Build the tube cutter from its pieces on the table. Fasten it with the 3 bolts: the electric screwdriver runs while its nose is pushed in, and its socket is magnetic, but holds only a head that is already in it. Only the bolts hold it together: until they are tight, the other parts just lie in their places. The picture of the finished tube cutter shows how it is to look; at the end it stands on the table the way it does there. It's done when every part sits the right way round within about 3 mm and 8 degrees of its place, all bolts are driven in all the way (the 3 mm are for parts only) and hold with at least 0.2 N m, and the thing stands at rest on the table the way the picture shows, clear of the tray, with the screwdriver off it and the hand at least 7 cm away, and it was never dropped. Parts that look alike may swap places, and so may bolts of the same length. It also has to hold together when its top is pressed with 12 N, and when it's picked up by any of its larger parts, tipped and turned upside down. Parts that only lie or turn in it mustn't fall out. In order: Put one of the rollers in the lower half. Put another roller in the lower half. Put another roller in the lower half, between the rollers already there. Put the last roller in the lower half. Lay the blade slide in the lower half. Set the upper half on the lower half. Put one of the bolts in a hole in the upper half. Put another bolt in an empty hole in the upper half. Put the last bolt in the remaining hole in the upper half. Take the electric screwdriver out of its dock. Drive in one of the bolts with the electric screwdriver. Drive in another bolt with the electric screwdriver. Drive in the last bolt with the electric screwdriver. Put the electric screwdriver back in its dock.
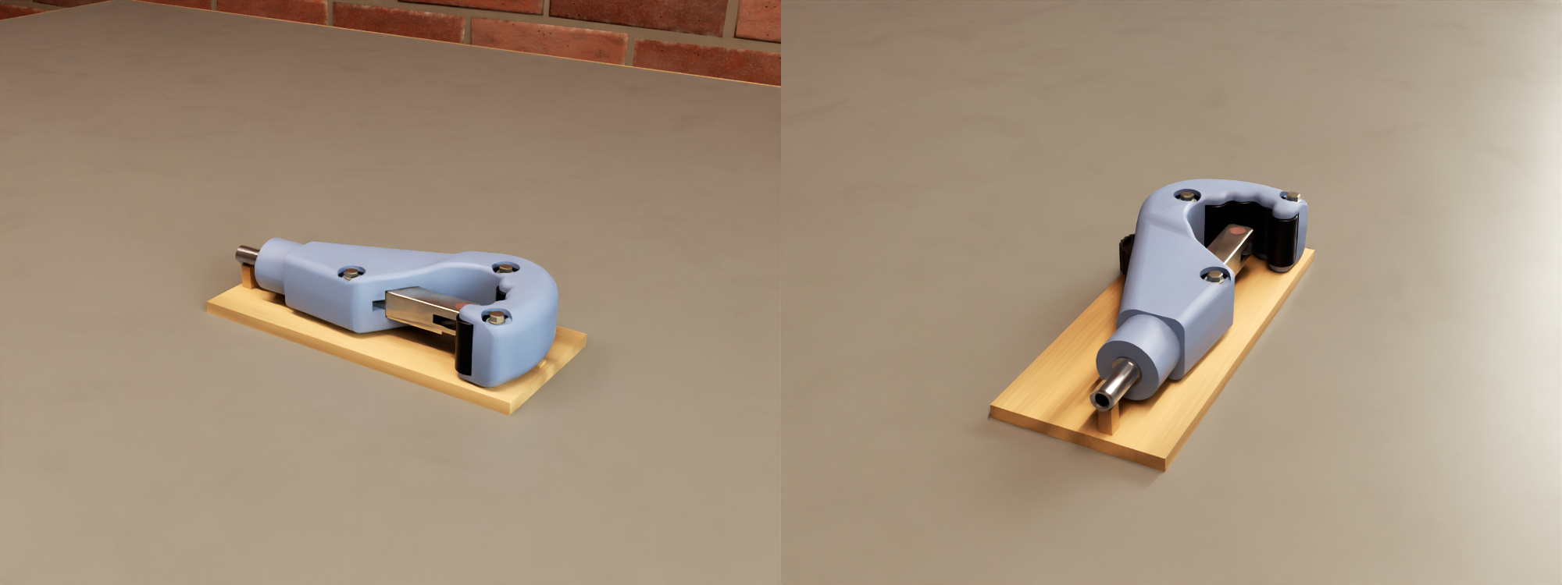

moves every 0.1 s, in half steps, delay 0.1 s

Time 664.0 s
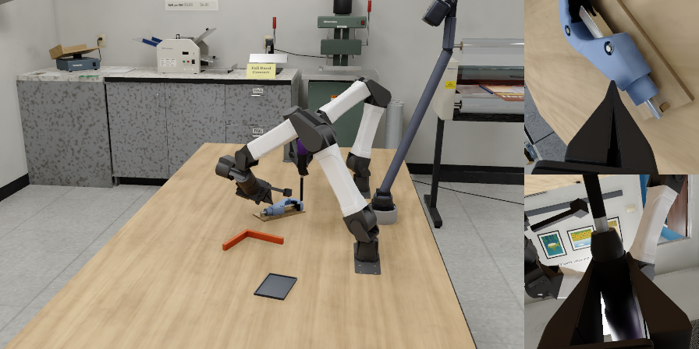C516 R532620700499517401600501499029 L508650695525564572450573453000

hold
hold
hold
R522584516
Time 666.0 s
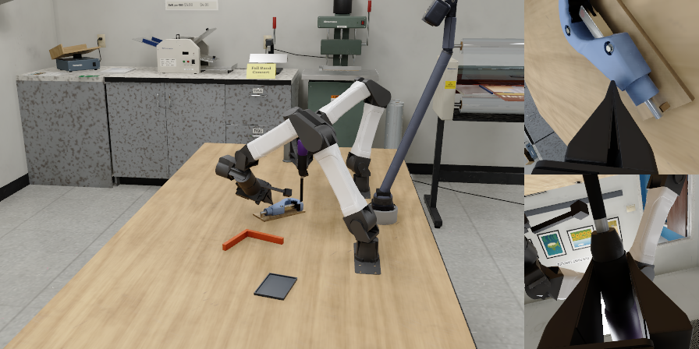C516 R532621700499517401600501499029 L508650695525564572450573453000

hold
hold
hold
hold
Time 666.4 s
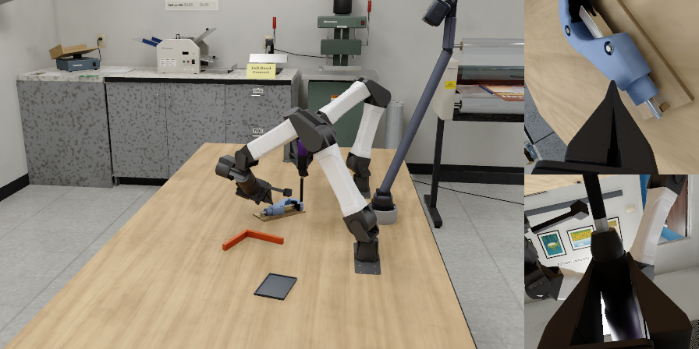C516 R532621700499517401600501499029 L508650695525564572450573453000

R520584516
R519584514
hold
R519584514
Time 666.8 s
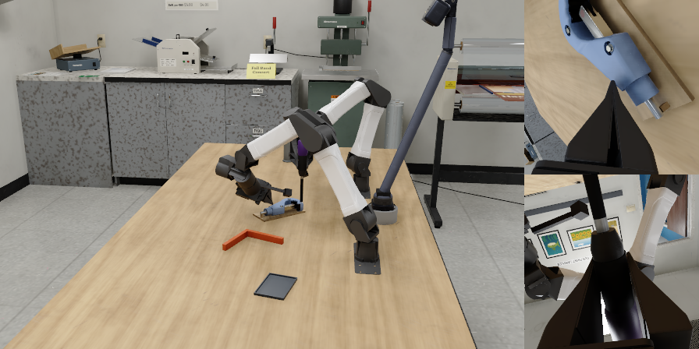C516 R532621700499517401600501499029 L508650695525564572450573453000

hold
R520584516
hold
R519584514
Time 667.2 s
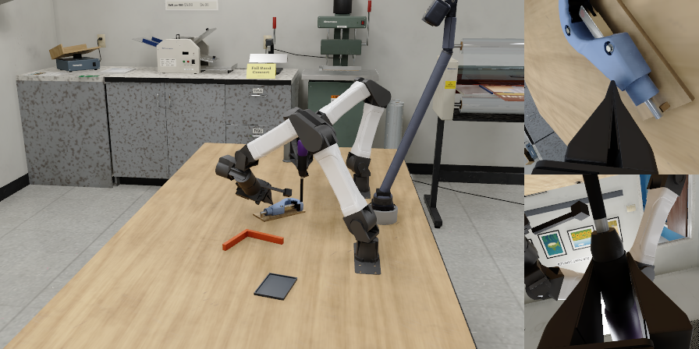C516 R532621700499517401600501499029 L508650695525564572450573453000

hold
R520584516
hold
hold
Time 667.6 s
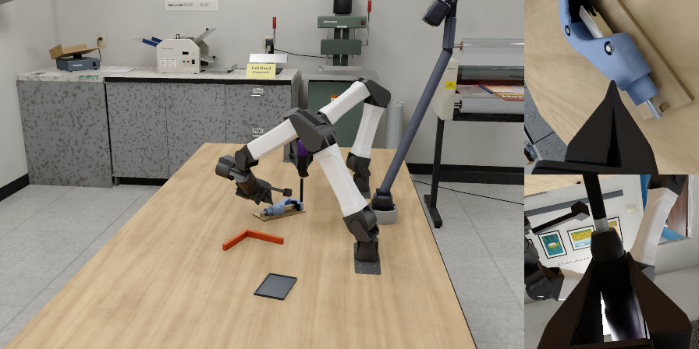C516 R532621700499517401600501499029 L508650695525564572450573453000

R522584516
hold
hold
hold
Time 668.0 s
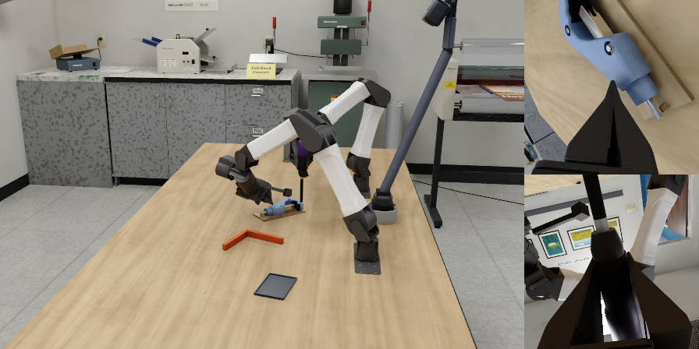C516 R532621700499517401600501499029 L508650695525564572450573453000

R522584516
hold
hold
R522584516
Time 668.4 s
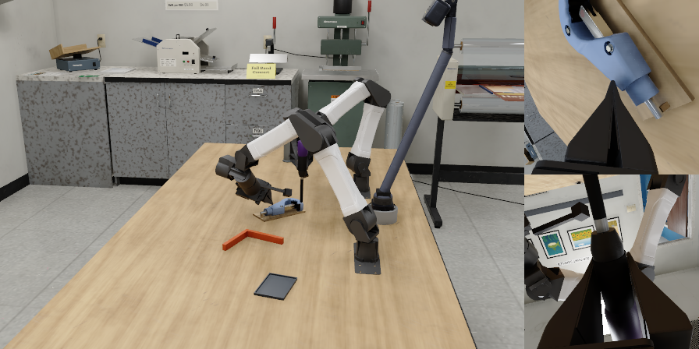C516 R532622700499517401600501499029 L508650695525564572450573453000

hold
hold
hold
hold
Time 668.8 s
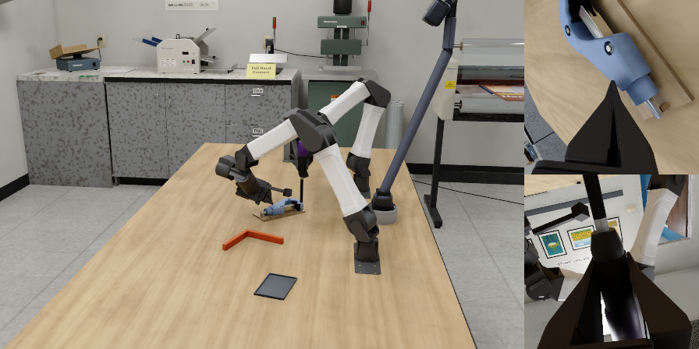C516 R532622700499517401600501499029 L508650695525564572450573453000

hold
hold
hold
hold
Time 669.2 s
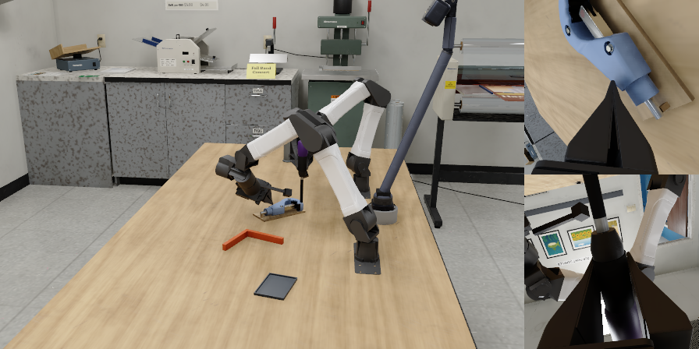C516 R532622700499517401600501499029 L508650695525564572450573453000

hold
hold
hold
hold
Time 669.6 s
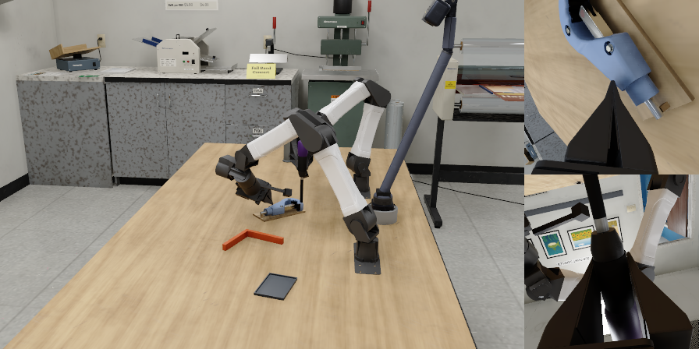C516 R532622700499517401600501499029 L508650695525564572450573453000

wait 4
R520582516519510465500
R515562511515508474500
R509536502507504486500
R504510497502500498500
R499486494496496511500
R496464491492492522500
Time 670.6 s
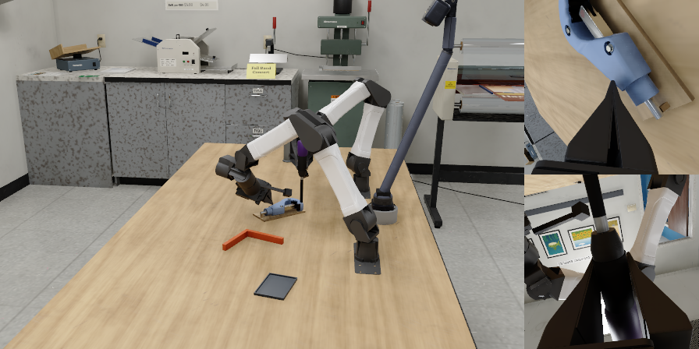C516 R532621700499516401600502500029 L508650695525564572450573453000

R493446485488490531500
R492430483485486538500
R492414481481484547500
R492404483
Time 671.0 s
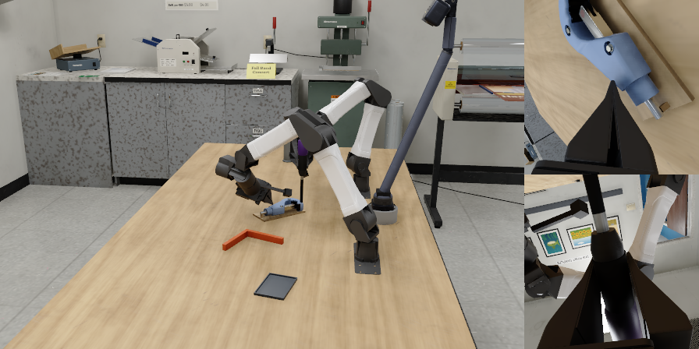C516 R532620700500515401600503500029 L508650695525564572450573453000

R493400485483486546500
R491406488486490540500
R490418490490494531500
R495450497495498515500
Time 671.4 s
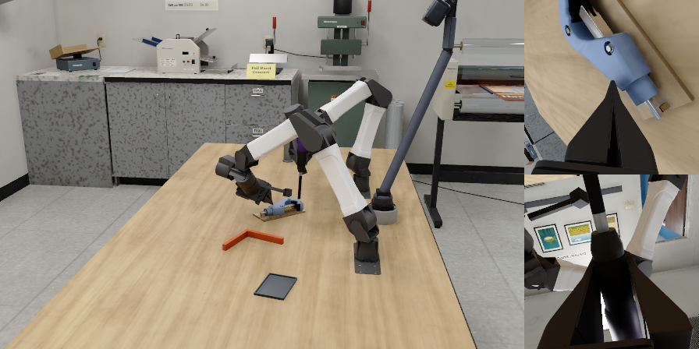C516 R531615700499513401600508500029 L508650695525564572450573453000

R501478504500500502500
R499478504500502502500
R498464500499500506500
R494446499
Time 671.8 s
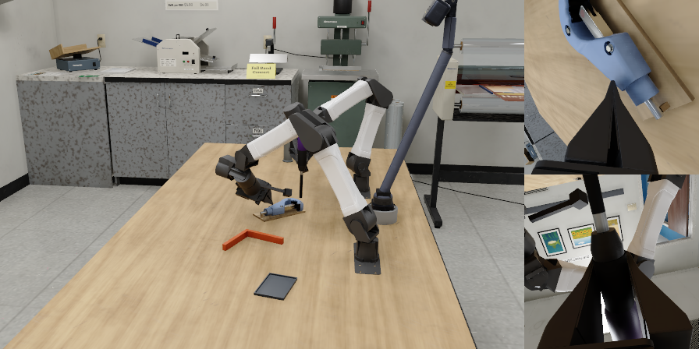C516 R531616701498516401600503498029 L508650695525564572450573453000

R492436500
R493434497
R493434497
R494440499
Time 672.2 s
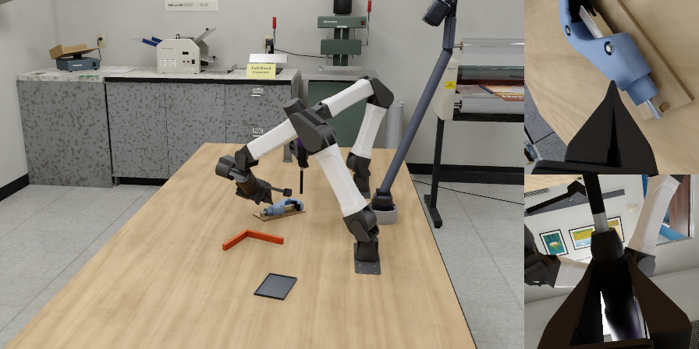C516 R531612701498517401600502498029 L508650695525564572450573453000

R494444499
R496452499
R496456499493498516500
hold
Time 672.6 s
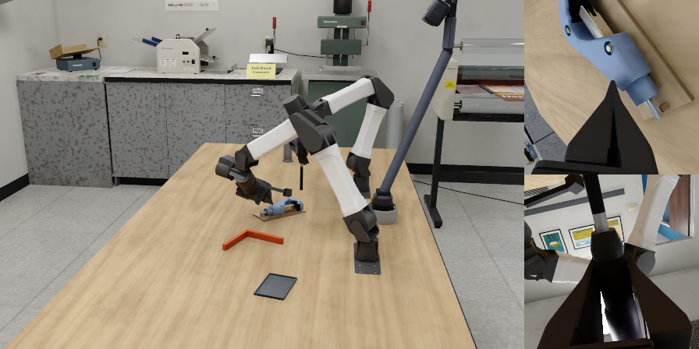C516 R531609701498517401600502498029 L508650695525564572450573453000

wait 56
R492464500495500515500 L502602449460500506500
R477466509497506513500 L503550473480500504500
R457468521500516510500 L503504493498500502500
R429464539502530510500 L502488500502502502500
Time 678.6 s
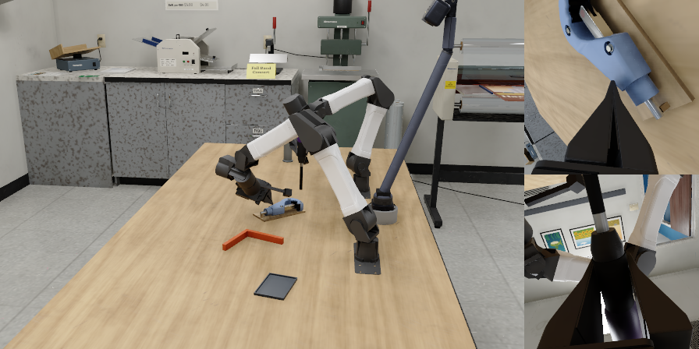C516 R530609701497517402600502497029 L508650696525564573450573453000

R405462555504542511500 L500482500
R390462572504552511500 L502472502499502504500
R388460583505556513500 L496462503500504508500
R389456593505558515500 L495454503501504514500
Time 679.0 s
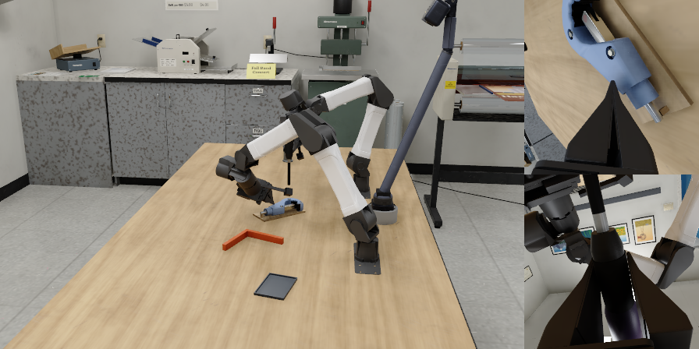C516 R518608710475522406597502474029 L509648695527563573452574453000

R390448601506558517500 L498452500500508518500
R392444610506558519500 L505460493501510522500
R398440619504558520500 L507466486499514525514
R408438625504558520500 L512470481500518531508
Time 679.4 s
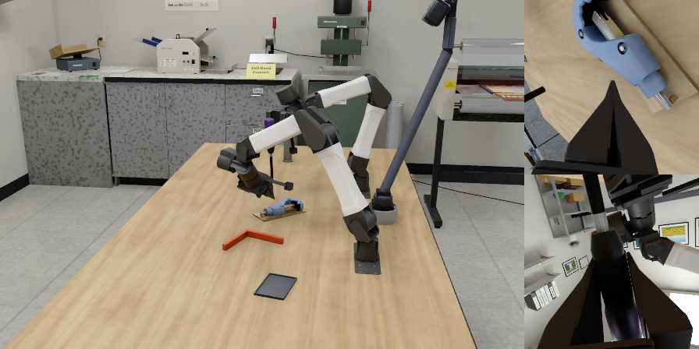C516 R502607727444528422582504443029 L509643695525566571446570454000

R417436630504558520500 L517470474499522535503
R425434632504558522500 L522466467499526543500
R434432636504556522500 L522462461498532551506
R443430640504556522500 L523456452498538560500
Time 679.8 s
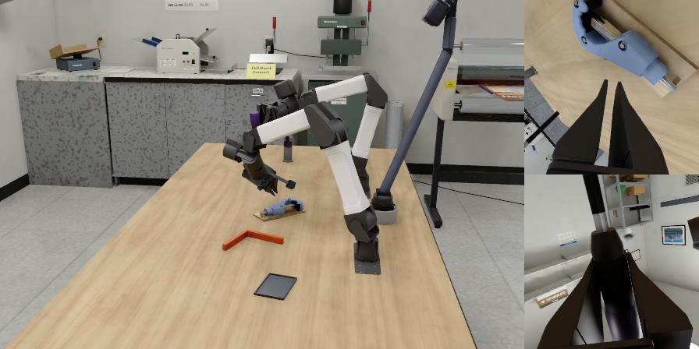C516 R490606748421530447558506419029 L511638691520570569428558462009

R452426643504556522500 L523454446497542564506
R461424645507556523500 L525452442495544566500
R469422645507556525500 L527452441493544567505
R478422648507556525500 L526454439492546567500
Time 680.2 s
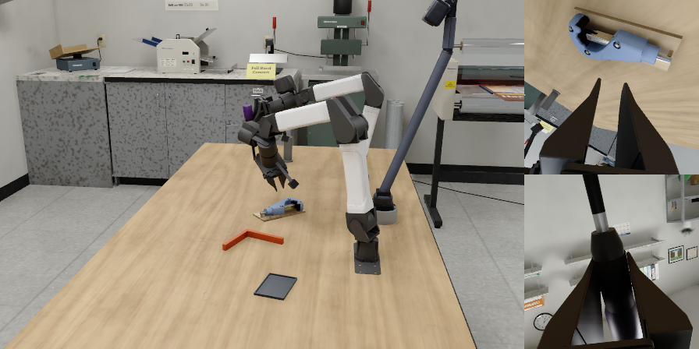C516 R484603771408532476528508404029 L514630683509576565406527481021

R486422648507556525500 L525456435489546566505
R496418646507556525500 L525458434487544564500
R504412646510556527500 L525460434486544562505
R514410646510556527500 L524466438485540556500
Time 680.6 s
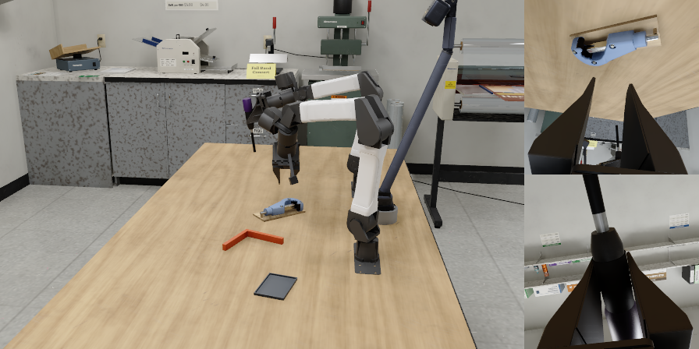C516 R484601795405531508495510401029 L518621673494580560401488506031

R522410647512556528500 L521472445486538552506
R532410644512556528500 L519478453487534544500
R542408640512556528500 L518480457488530539500
R549406637512556528500 L517484462487526535500
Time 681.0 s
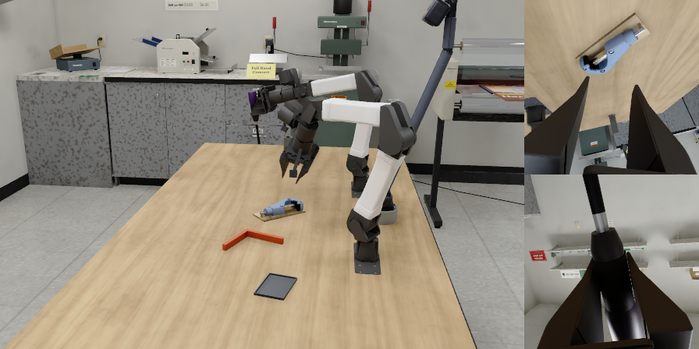C516 R490597818412528538463511408029 L521615664482580557413460529042

R557406635514556528500 L515486464489524533500
R564406630516556527500 L514488469488522529500
R573412624516556527500 L513492473489518525506
R580428618516556525500 L510496478490514519500
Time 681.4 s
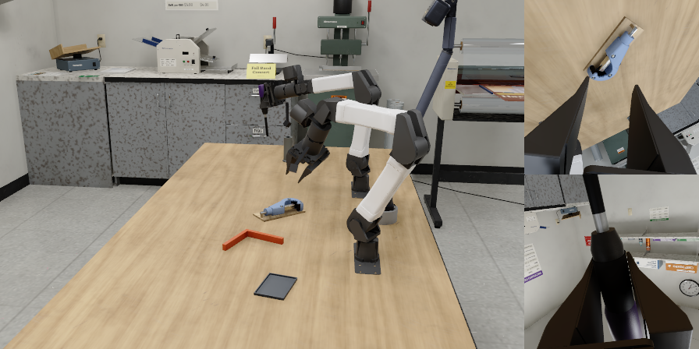C516 R500594839428525565435510424029 L523612658474579555428446543042

R585448613516556525500 L508500482492510512497
R588462606517554525500
R586472597519552525500 L505504495496504503500
R578488580517544521500
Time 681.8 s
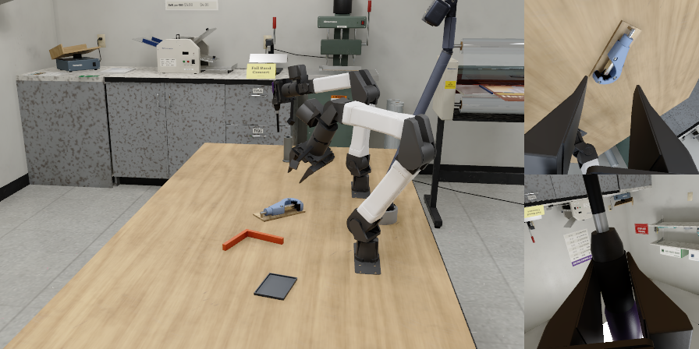C516 R515593857451521585415508449029 L524611655470579554436441550045

R560498561516534519500
R537502539
R517500523515512515500
R505498515
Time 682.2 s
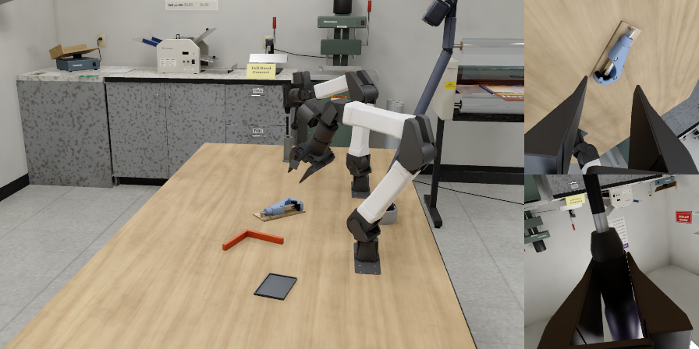C516 R526600866468517593406506467029 L524611655470579554436441550045

R501500514515504513500
R497510515
R497518513
R496524511
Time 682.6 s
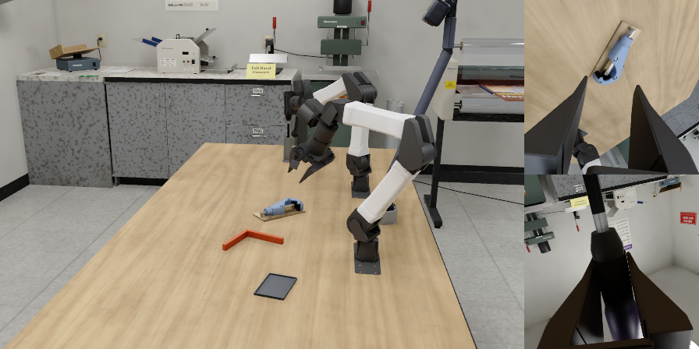C516 R527608867470517594405505468029 L524611655470579554436441550045

R498524509
R498518509
R496508511
R497492513515502513500
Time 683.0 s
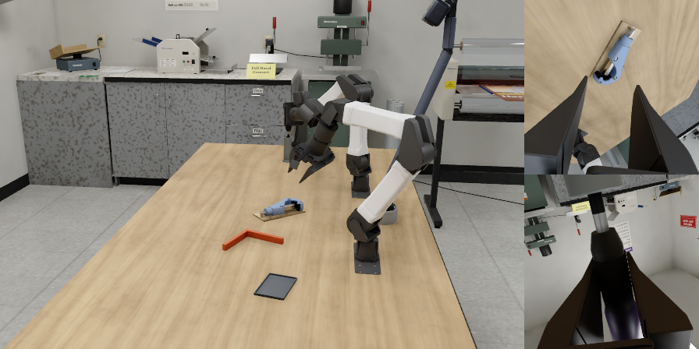C516 R527620867470518594405506468029 L524611655470579554436441550045

R495482513
R494472511
R495470513
R495468513
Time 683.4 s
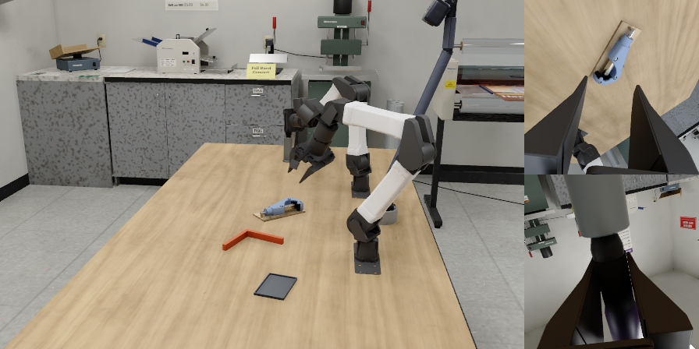C516 R528626867470518594405506468029 L524611655470579554436441550045

R495468513
R495468513
R497468513
R497468513
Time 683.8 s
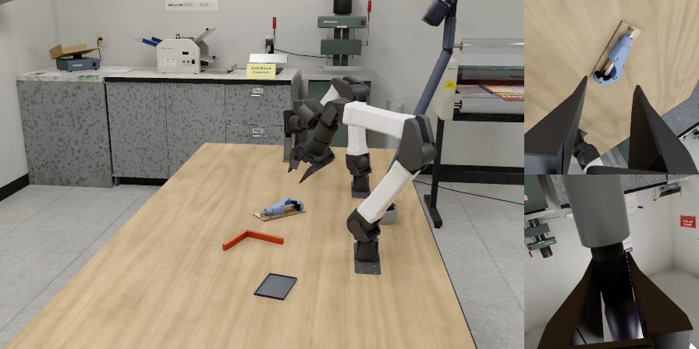C516 R527627867470517594405505468029 L524611655470579554436441550045

R497470513
hold
hold
hold
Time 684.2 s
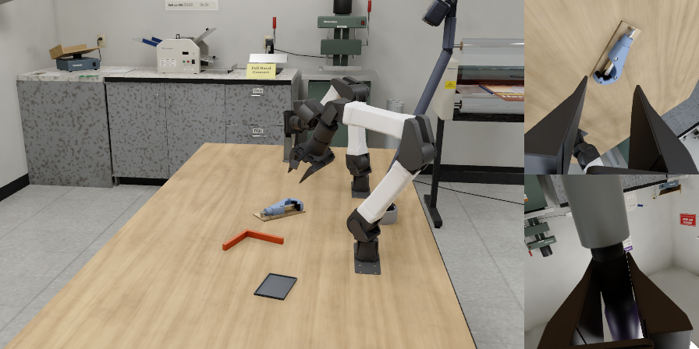C516 R527627867470516594405505468029 L524611655470579554436441550045

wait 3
R496472511
R500486508505500505500
R505502503500500500500
R504504501
R507502503500502500500
hold
R507502503500502500514
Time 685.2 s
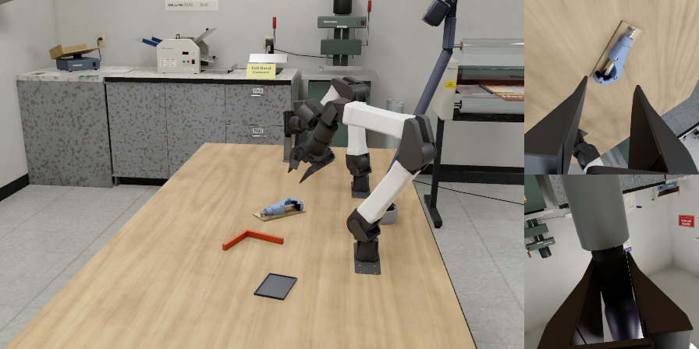C516 R527628867469517594405505468029 L524611655470579554436441550045

R507502503502502500506
R506500501502502500506
R503502493500502500500
R503502483498502500512
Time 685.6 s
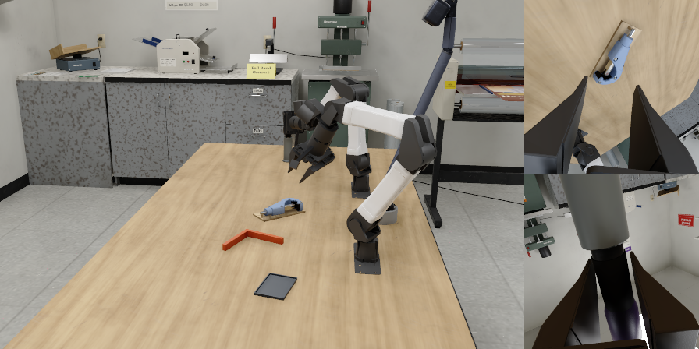C516 R527628867469516594406505468040 L524611655470579554436441550045

R506500470498502498500
R509496455
R513490444
R516490441
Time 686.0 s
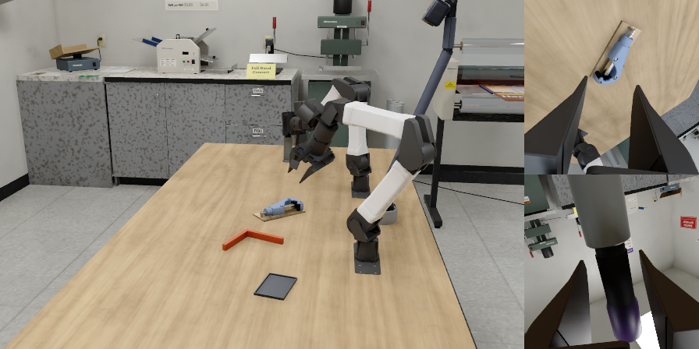C516 R528628863470518594405505468052 L524611655470579554436441550045

R516492450
R515498462
R511502475498500498500
hold
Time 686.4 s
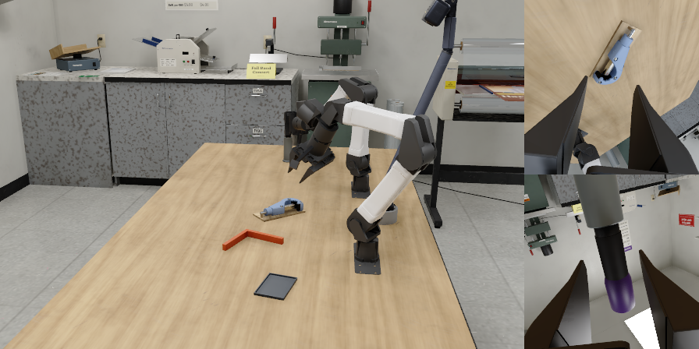C516 R530626855469517594405505468052 L524611655470579554436441550045

R504502491
hold
hold
hold
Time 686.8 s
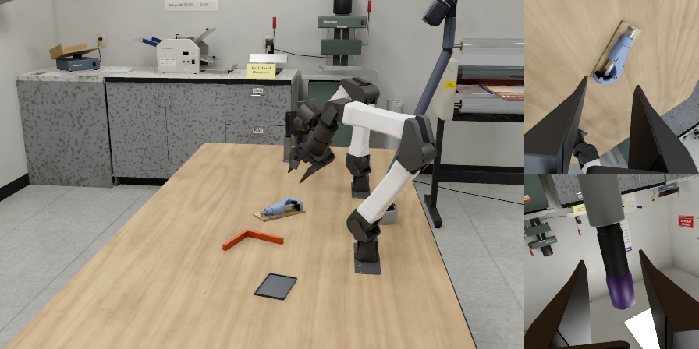C516 R531626854469518593405505468052 L524611655470579554436441550045

hold
hold
hold
hold
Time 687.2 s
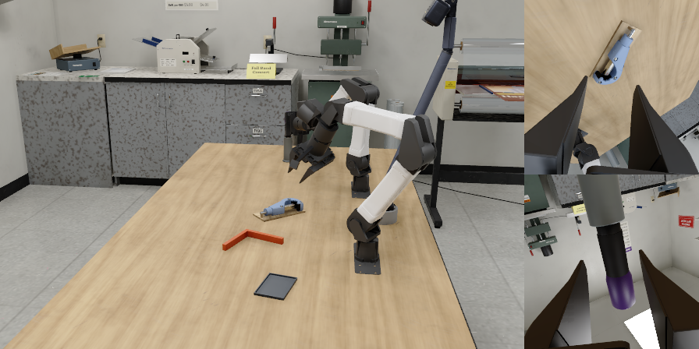C516 R531627854469518593405505468052 L524611655470579554436441550045

hold
hold
hold
hold
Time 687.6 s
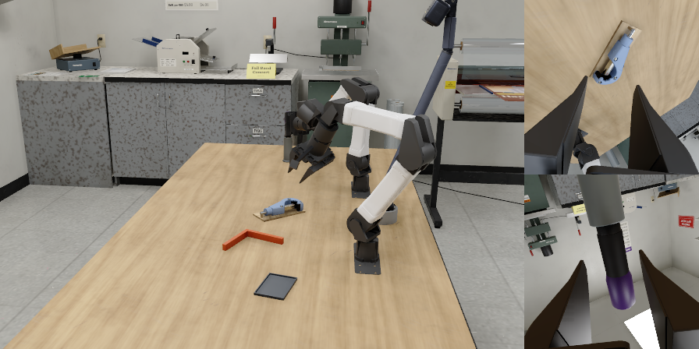C516 R531627854469518593405505468052 L524611655470579554436441550045

done
